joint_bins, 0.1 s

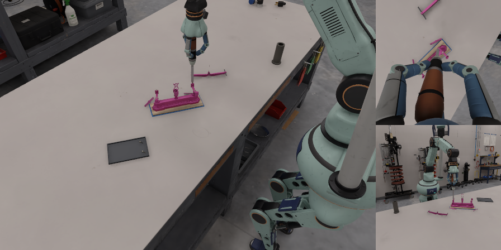R joints -2 26 84 -2 59 -157, 547 13 234, 3 -2 -100, -94 35 -4, 22, tips 0 -26 145, 14 6 143, -14 7 143. Torso joints 253. Base. Camera -13 787 836, 42 -55 -73, -80 -60 -1

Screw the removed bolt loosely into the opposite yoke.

128 128 129 128 127 128 12 128 128 128 128 128 128 128 128 128 128 128 128 128
